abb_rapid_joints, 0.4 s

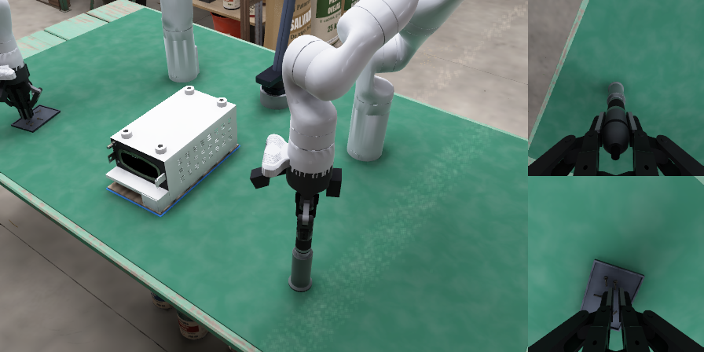R joints -36 46 -26 97 27 43 29, 518 -492 40, 0 0 -100, 53 -85 0, 7. L joints -44 41 -54 91 36 67 42, 524 432 173, 0 0 -100, -86 -50 1, 29. Camera 1078 749 826, -61 -45 -65, -60 80 1
T_ROB_R: MoveAbsJ [-35.6,46.5,-25.5,97.0,27.1,42.8,29.2], vmax, fine, tool0;
T_ROB_R: g_MoveTo 6.9;
T_ROB_L: MoveAbsJ [-44.3,41.5,-54.1,90.9,35.7,66.5,42.2], vmax, fine, tool0;
T_ROB_L: g_MoveTo 29.5;

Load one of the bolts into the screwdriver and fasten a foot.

T_ROB_R: MoveAbsJ [-35.2,47.7,-24.7,97.5,27.7,41.2,28.5], vmax, fine, tool0;
T_ROB_R: g_MoveTo 8.5;
T_ROB_L: MoveAbsJ [-44.3,41.4,-54.1,91.0,35.7,66.4,42.1], vmax, fine, tool0;
T_ROB_L: g_MoveTo 0.0;
